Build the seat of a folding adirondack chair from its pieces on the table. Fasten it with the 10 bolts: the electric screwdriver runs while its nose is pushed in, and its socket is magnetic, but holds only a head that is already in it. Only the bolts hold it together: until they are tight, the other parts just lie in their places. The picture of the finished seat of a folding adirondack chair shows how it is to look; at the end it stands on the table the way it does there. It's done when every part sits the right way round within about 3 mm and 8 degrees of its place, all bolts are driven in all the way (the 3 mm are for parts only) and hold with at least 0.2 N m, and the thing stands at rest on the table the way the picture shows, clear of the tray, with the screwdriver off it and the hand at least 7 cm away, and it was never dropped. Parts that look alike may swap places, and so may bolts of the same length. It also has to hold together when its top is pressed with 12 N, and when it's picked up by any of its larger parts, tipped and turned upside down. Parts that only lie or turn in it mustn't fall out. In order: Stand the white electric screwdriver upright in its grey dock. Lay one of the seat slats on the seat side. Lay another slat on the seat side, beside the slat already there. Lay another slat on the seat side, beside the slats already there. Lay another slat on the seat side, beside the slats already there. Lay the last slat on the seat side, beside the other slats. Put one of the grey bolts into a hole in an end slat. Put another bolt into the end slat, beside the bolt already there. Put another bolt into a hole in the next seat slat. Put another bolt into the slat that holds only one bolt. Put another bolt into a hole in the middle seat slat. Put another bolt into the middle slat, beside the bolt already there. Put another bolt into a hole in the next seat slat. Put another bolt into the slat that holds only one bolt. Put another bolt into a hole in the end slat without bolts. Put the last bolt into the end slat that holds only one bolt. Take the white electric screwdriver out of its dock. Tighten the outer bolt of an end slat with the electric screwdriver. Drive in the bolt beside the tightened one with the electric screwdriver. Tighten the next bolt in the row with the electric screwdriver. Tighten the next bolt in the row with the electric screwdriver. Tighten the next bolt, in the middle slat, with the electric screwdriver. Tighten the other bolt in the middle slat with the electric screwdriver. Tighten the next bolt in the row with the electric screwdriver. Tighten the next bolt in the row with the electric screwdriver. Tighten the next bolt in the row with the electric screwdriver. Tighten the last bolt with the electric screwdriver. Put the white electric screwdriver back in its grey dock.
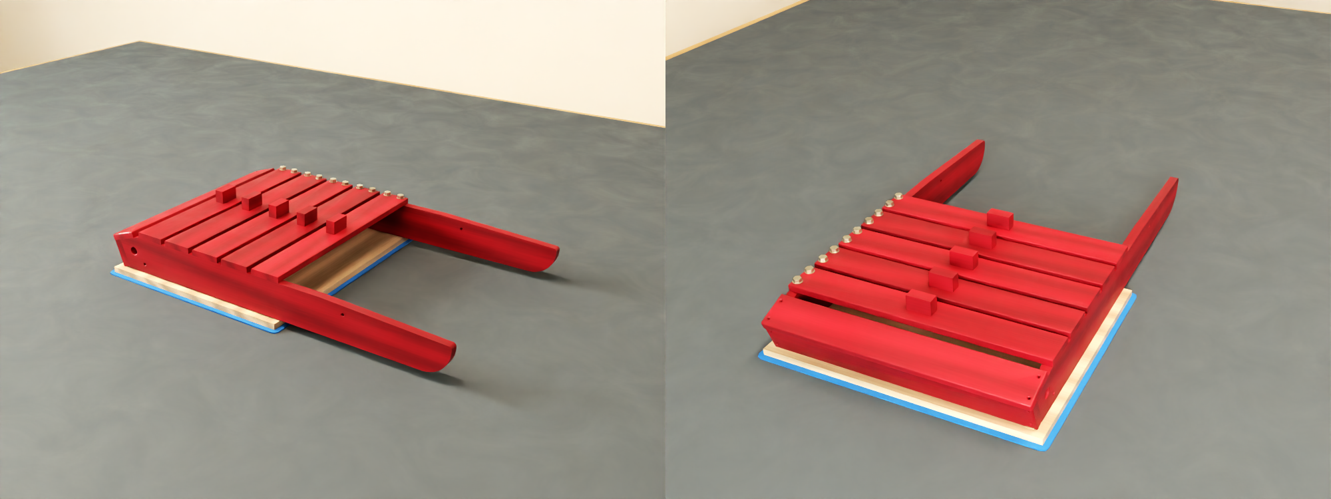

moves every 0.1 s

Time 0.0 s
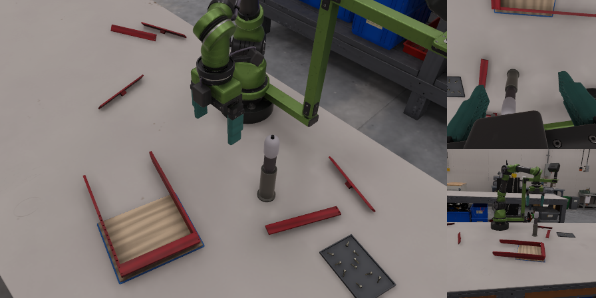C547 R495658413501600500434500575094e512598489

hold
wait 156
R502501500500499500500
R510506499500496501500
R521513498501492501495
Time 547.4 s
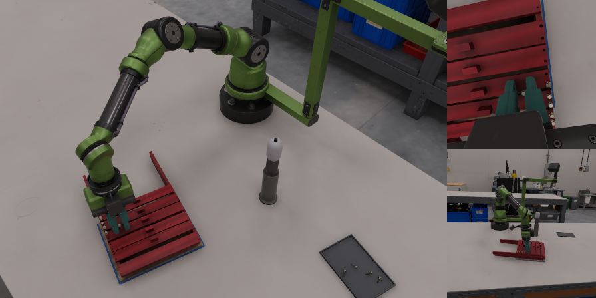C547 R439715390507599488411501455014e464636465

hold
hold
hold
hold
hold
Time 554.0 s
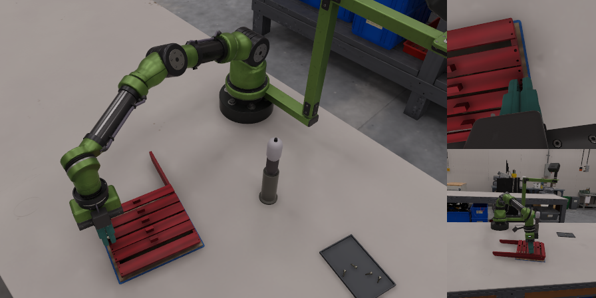C547 R433714381507599488411500455005e466647456

hold
hold
R500502500
hold
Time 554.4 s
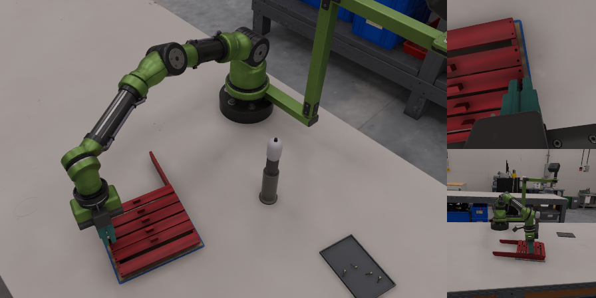C547 R434714381507599488411500455005e466647456

R499502500
R499502499
hold
hold
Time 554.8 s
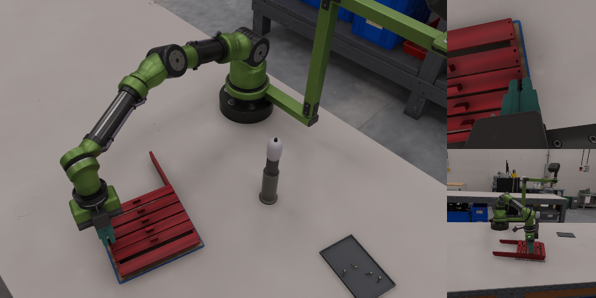C547 R433714381507599488411500455005e466647456

hold
R501502500
hold
hold
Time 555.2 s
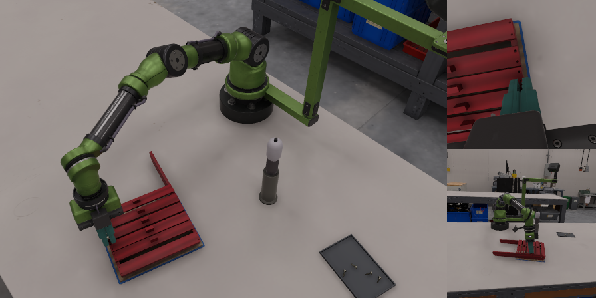C547 R433714381507599488411500455005e466647456

hold
hold
hold
hold
hold
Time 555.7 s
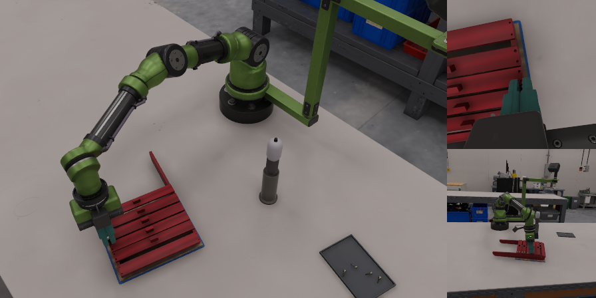C547 R433714381507599488411500455005e466647456

hold
hold
hold
hold
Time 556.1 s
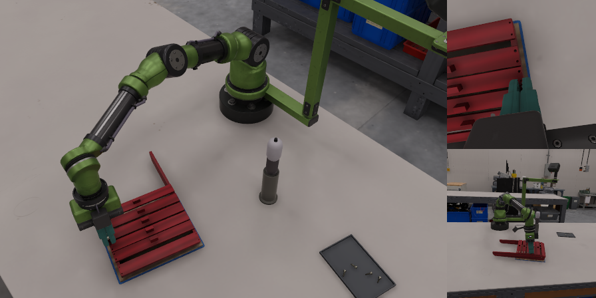C547 R433714381507599488411500455005e466647456

hold
hold
hold
hold
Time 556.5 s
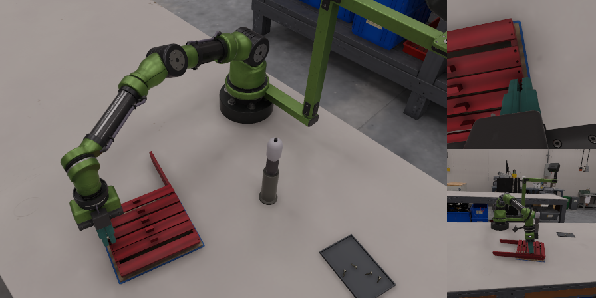C547 R433714381507599488411500455005e466647456

hold
hold
hold
hold
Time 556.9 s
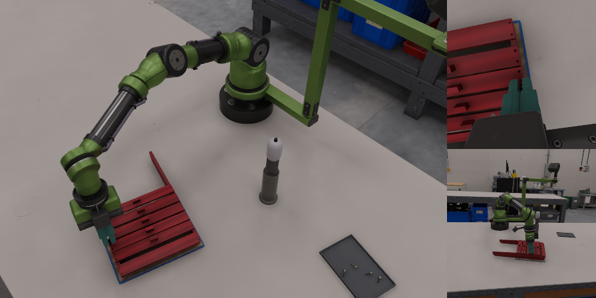C547 R433714381507599488411500455005e466647456

hold
hold
hold
hold
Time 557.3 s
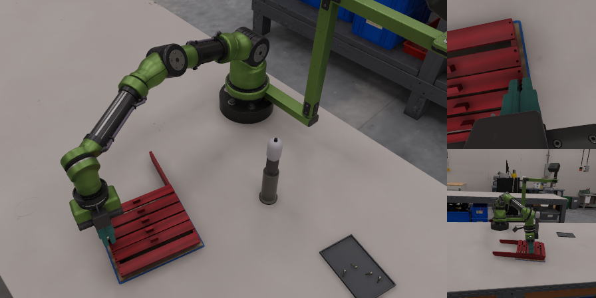C547 R433714381507599488411500455005e466647456

hold
hold
hold
hold
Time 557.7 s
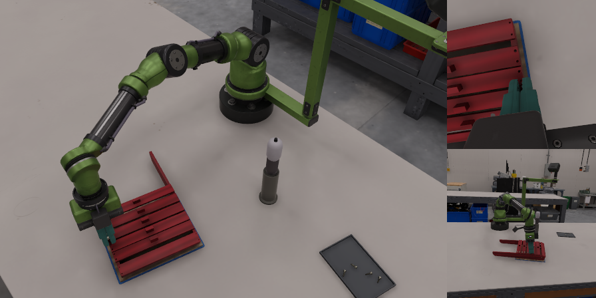C547 R433714381507599488411500455005e466647456

hold
hold
hold
hold
